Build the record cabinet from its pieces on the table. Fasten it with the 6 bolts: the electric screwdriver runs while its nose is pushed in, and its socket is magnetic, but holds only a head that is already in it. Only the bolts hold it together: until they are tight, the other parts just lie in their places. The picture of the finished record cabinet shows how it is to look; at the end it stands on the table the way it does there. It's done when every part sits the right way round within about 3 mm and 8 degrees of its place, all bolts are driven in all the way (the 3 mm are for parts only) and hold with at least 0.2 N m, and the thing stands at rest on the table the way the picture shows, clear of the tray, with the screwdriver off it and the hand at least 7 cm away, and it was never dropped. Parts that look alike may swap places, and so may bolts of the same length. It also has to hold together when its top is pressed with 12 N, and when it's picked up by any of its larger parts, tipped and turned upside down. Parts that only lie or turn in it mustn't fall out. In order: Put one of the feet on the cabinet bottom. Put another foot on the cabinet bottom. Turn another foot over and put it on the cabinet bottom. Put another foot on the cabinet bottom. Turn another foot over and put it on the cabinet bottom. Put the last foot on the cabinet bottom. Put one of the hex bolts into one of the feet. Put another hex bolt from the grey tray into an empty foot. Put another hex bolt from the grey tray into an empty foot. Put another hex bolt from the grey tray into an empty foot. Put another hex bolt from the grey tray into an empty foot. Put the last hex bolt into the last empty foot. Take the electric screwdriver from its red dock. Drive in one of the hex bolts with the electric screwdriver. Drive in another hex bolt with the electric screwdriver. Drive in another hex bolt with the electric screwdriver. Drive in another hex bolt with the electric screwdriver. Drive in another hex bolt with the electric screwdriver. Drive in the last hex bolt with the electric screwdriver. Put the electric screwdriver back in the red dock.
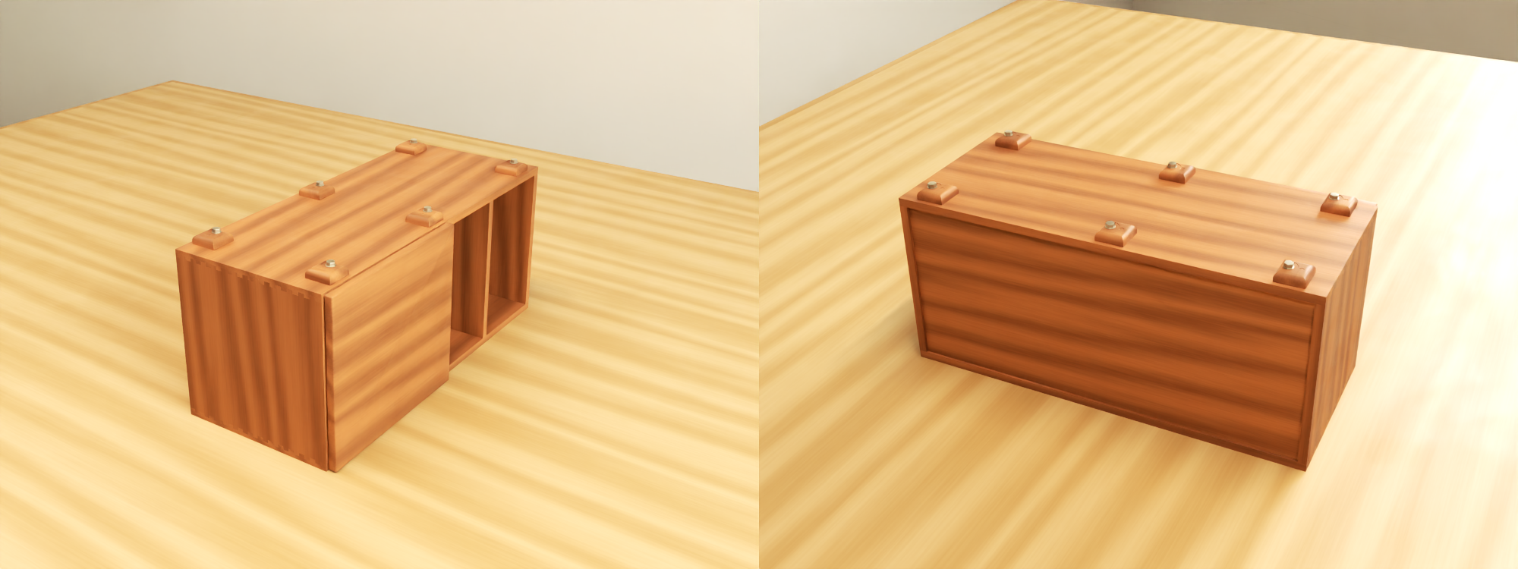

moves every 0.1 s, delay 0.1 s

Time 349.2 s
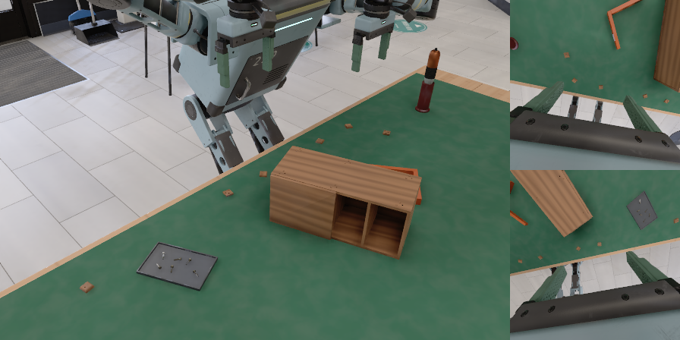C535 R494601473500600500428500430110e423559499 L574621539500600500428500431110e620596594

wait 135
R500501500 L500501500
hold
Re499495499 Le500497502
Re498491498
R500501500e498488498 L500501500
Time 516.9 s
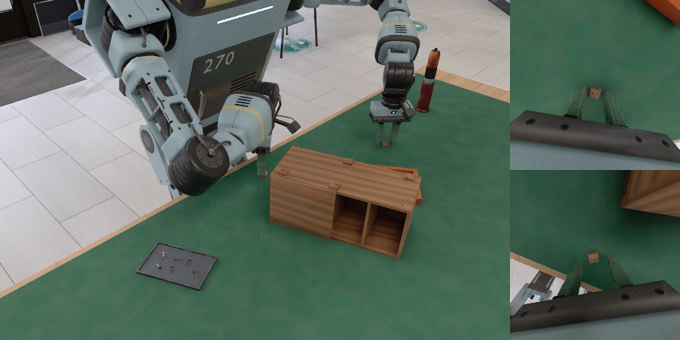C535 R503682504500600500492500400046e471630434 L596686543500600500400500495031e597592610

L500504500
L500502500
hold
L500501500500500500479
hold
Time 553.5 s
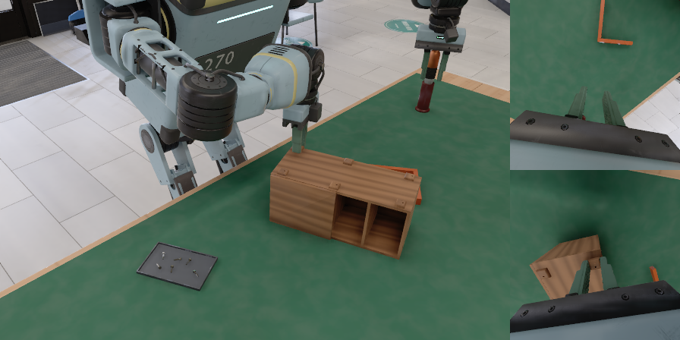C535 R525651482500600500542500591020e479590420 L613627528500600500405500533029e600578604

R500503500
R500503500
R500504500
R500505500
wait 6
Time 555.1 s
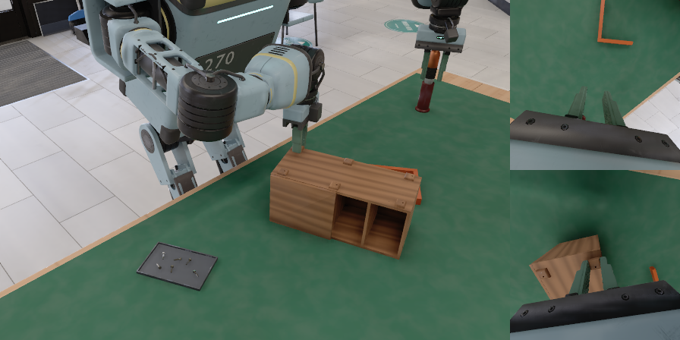C535 R525651482500600500542500591020e479590420 L613627528500600500405500533029e600578604

R501503500
R501503500
R500503500
R500503500
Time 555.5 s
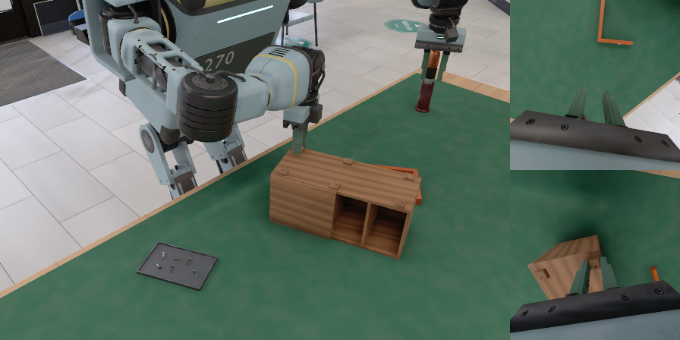C535 R525652482500600500542500591020e479590420 L613627528500600500405500533029e600578604

R499503500
hold
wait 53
R499504500500500500515
R499504500500500500509
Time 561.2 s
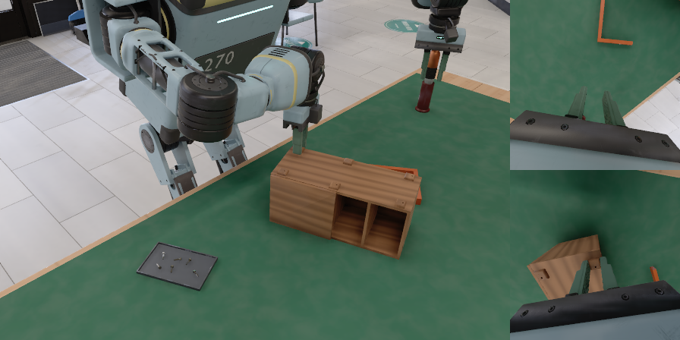C535 R525652482501600500542500591020e479591420 L613627528500600500405500533029e600578604

hold
hold
R499501499
R499498499
R497490497500502500500e498491497
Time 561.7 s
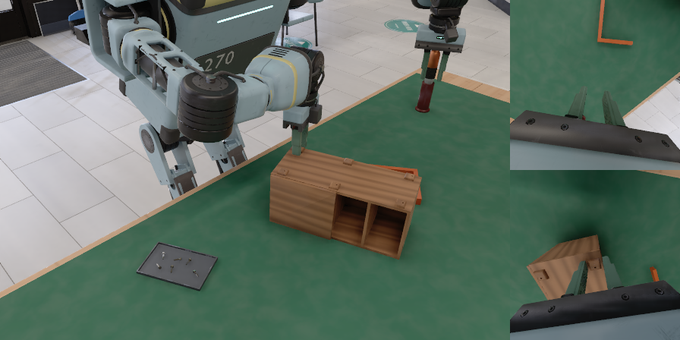C535 R525653482501600500542500591029e479591421 L613627528500600500405500533029e600578604

R493478493500505500500
R484476487500509500503
R470486477500513500500
R460499469500517500496
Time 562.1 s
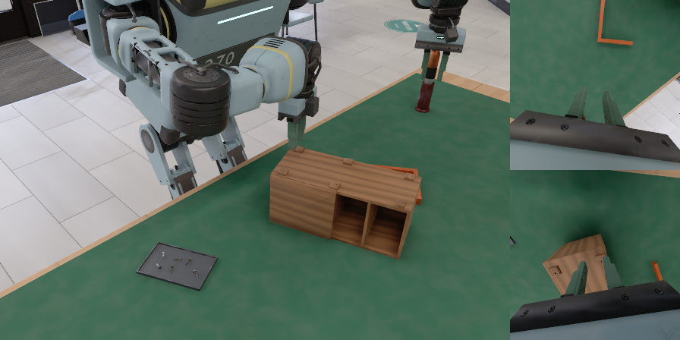C535 R522645479501600500549500587032e475586417 L613627528500600500405500533029e600578604

R457507466501519500500
R457511467501520501500
R458513468500521501500e441503485
R458513467499522501500
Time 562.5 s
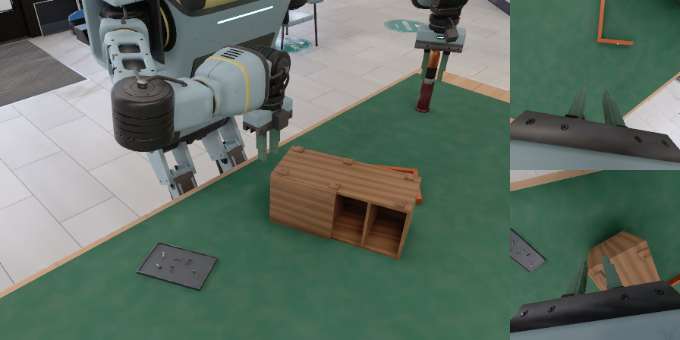C535 R504647465501600501571499571028e452588407 L613627528500600500405500533029e600578604

R458513467500522501500
R457514467500522500500
R458514467500521500500
R458514467500521501500
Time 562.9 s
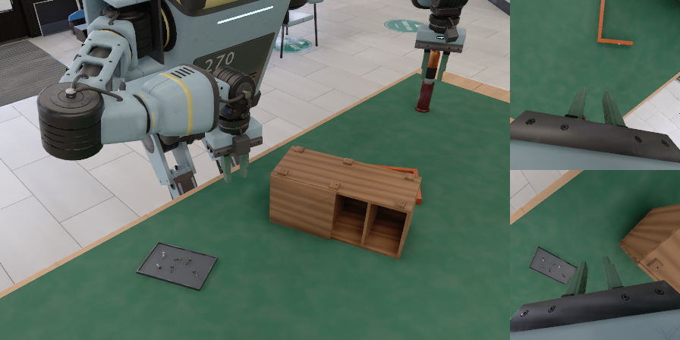C535 R486653451501600500590499544028e424589405 L613627528500600500405500533029e600578604

R459514467500520501500
R459514468499519500500
R460514469499517500500
R464513473500514500500
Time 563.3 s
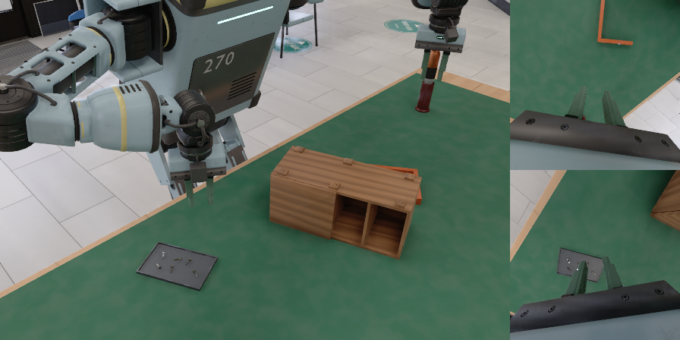C535 R468659437501600500599499515028e396588413 L613627528500600500405500533029e600578604

R475510481500510500500
R485506488499506501500
hold
R499501499500500500500
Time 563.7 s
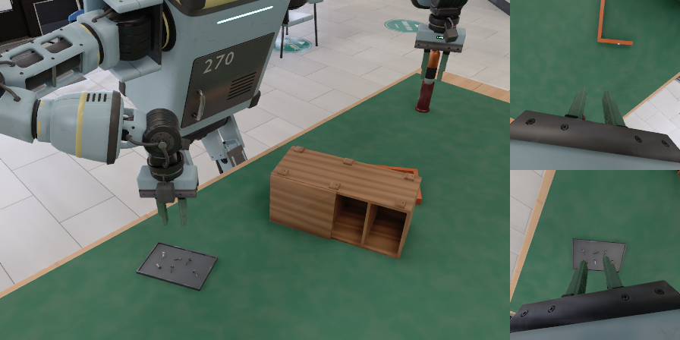C535 R456663428500600500600500499028e382586420 L613627528500600500405500533029e600578604

hold
hold
hold
hold
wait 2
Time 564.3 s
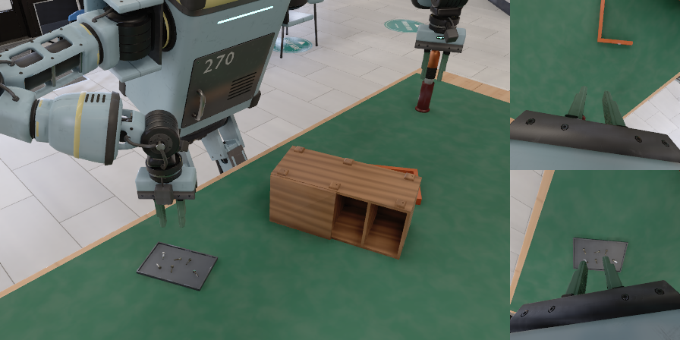C535 R456663427500600500600500499028e382586420 L613627528500600500405500533029e600578604

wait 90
R502501496498500500500 L502500505500499500500
R506502491496500500500 L505500513500498500533
R513506482490500501500 L510499527500496500500
R519510473483501501500e527506484 L515498540500493500500
R522515467477501501500 L518497547500491500500
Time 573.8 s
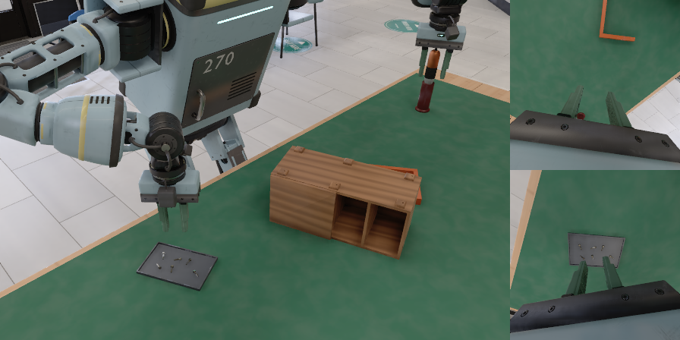C535 R458665423500600492600500499028e385588418 L615627534500600500404500530050e598579609

R521518464473501500500 L520496550500490500500
R505522478472500501500 L520495551501490500500
R487522496472500501500 L520493552501490500500
R476519510473500500500 L520492553500489500500
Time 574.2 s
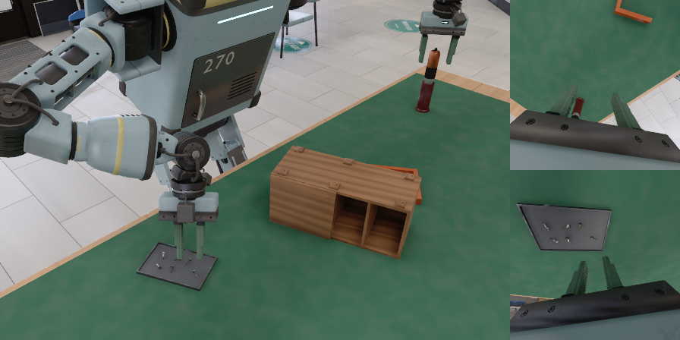C535 R465672410498590457600501497028e398594412 L623625555500600500401500516062e589580624

R472514517475501500500 L520492552500488500500
R479511516482501500500 L519492552501489500500e483505518
R488510510489500500500e511517501 L519492552501490500500
R495507503494500500500 L518497550500490500500e486505513
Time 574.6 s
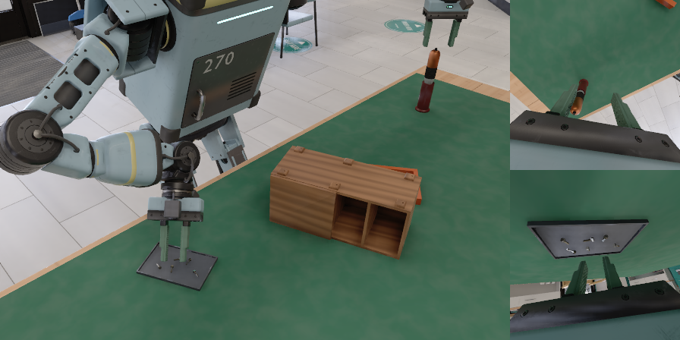C535 R455679416497571429600500496028e402605413 L632622578500600500400500499062e581581634

R499503500498500500500e504502500 L519504547500491500500
L513514534501494500500e493506506
R501498500e501497501 L507514516500496499500
L501514504e498504502
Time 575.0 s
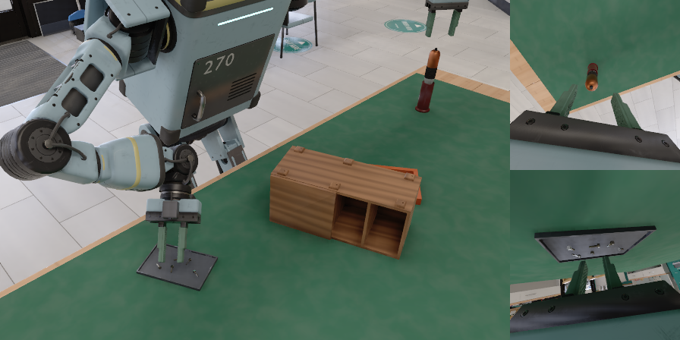C535 R454681417498567426600499496028e404608413 L639623597500600500401500487062e576582639

Re501496501
Le501504499
Re501497500
Le501503499
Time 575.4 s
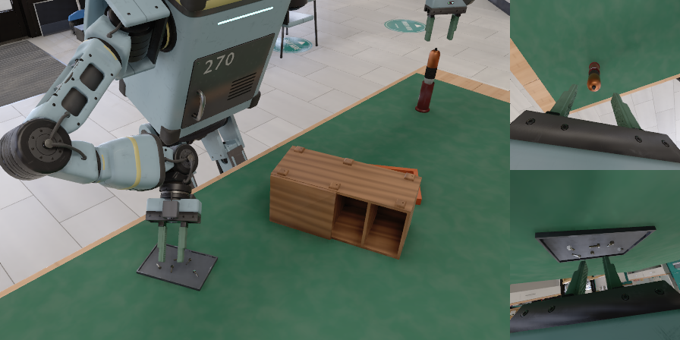C535 R454680417498567426600499496028e404608413 L640626598500600500401500485062e575582639

hold
hold
L501498500500499500500
hold
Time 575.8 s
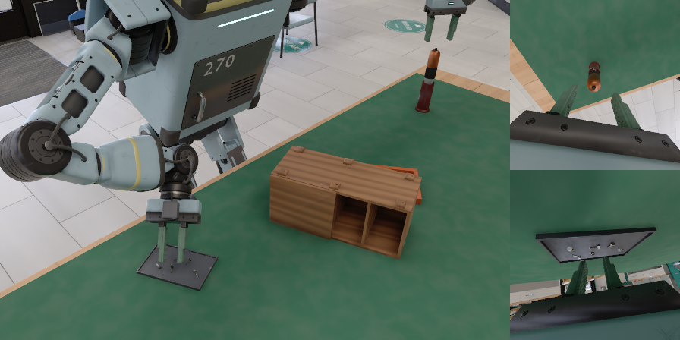C535 R454681417498567426600500496028e404608413 L640626598500600500401500485062e575583639

L500501500500500500500
hold
hold
hold
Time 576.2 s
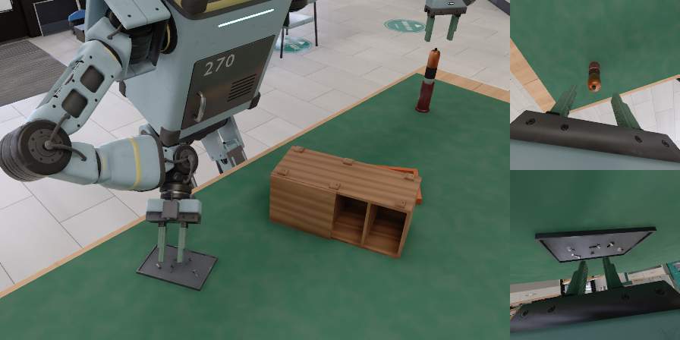C535 R454681417498567426600500496028e404608413 L640626598500600500401500485062e575583639

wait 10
R500501500500500500487
R500503499500501500500
R500505499
R500505499500501500500
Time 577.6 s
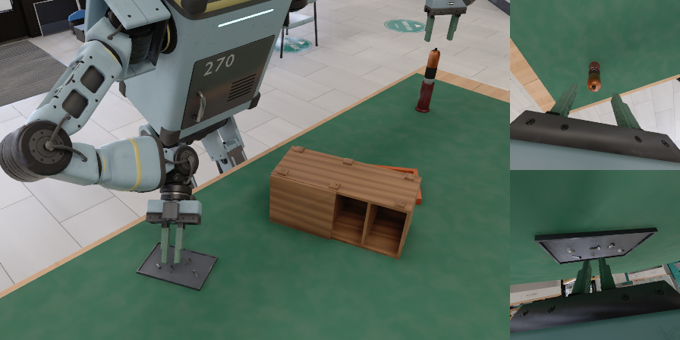C535 R454682417497567426600500496015e404608413 L640626598500600500401500485062e575583639

R500505500
R500505500
R500505500
hold
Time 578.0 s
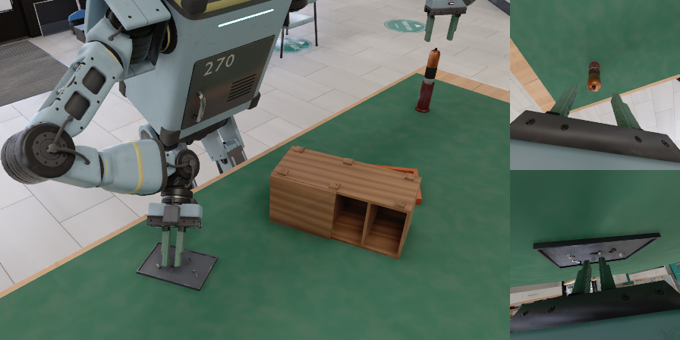C535 R454684417496567426600500495015e405610413 L640626598500600500401500485062e575583639

hold
R500500500500500500485
hold
hold
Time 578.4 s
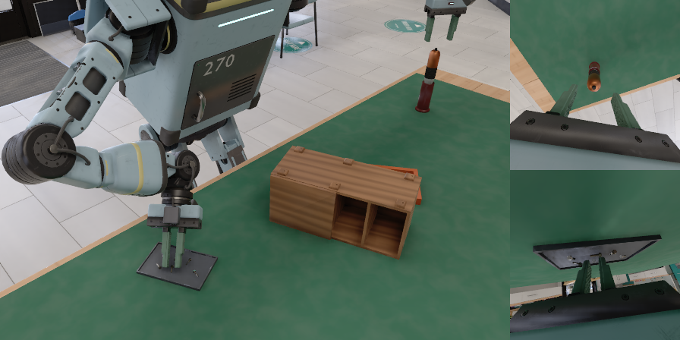C535 R454684417496567426600500495009e405610413 L640626598500600500401500485062e575583639

hold
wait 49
R500498500
R500494500
R504483500502500499500
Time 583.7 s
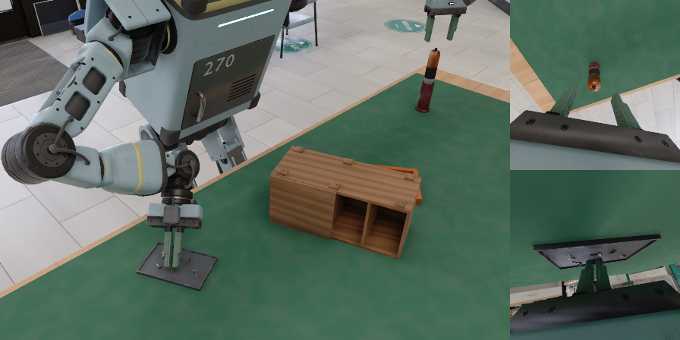C535 R454684417496567426600500495006e405610413 L640626598500600500401500485062e575583639

R511472500505501498500
R524468501509501498500
R537470501513501497500
R545474502515501496500
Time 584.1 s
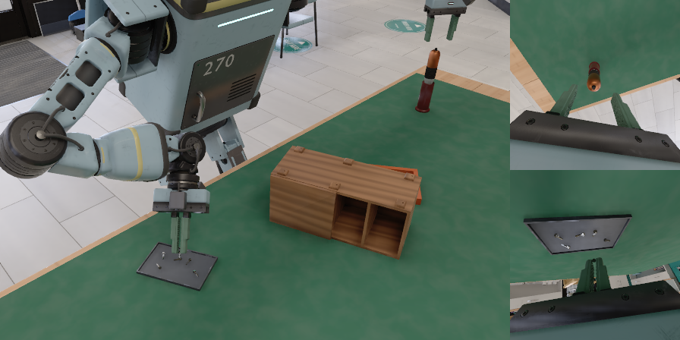C535 R461672417498574433600498494006e404605412 L640626598500600500401500485062e575583639

R548477504516501496500e527486489
R550480506517502496500
R550482508518502496500
R550484510519502496500
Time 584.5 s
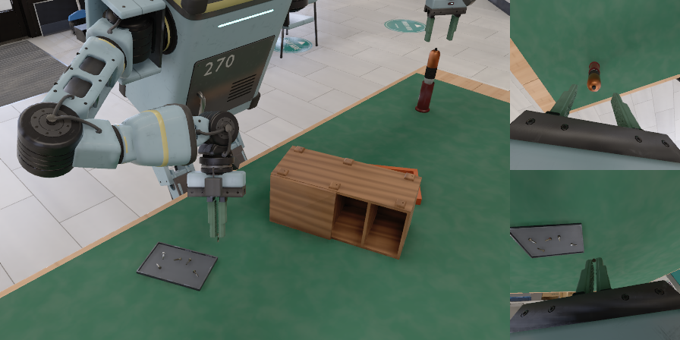C535 R482663419501588453599494490006e415599407 L640626598500600500401500485062e575583639

R550484513519502496500
R550485516519502496500
R550485518520502495500e533496499
R549485521520502496500
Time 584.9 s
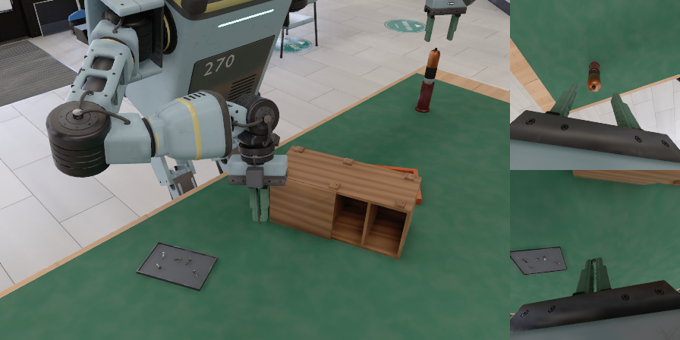C535 R504656425505598480599492485006e429597405 L640626598500600500401500485062e575583639

R548485523520502496500
R546485526519503496500
R545484529519503497500
R544485532519502497500
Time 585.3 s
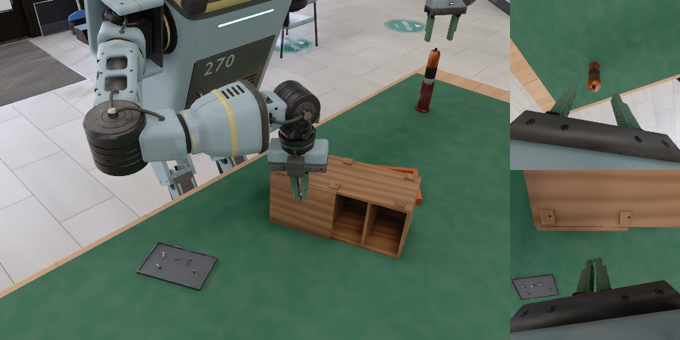C535 R525649435511599508597491479006e444597406 L640626598500600500401500485062e575583639

R542485534518502497500e534505510
R540486538517502498500
R538487540517502498500
R533493542516502498500
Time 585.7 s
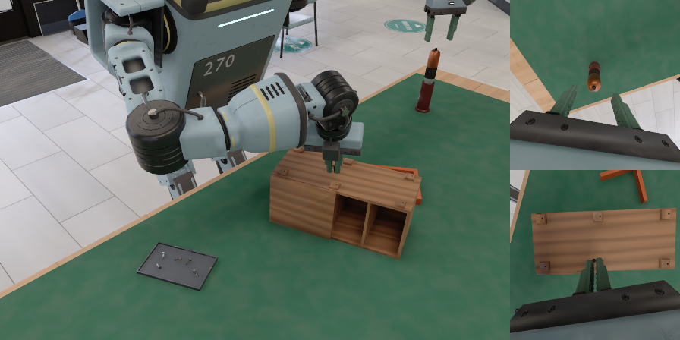C535 R543643451514593534597495474006e459600411 L640626598500600500401500485062e575583639

R528499541514502498500e524512515
R519507531510501498500
R509512517506501499500
R502510507504501500500
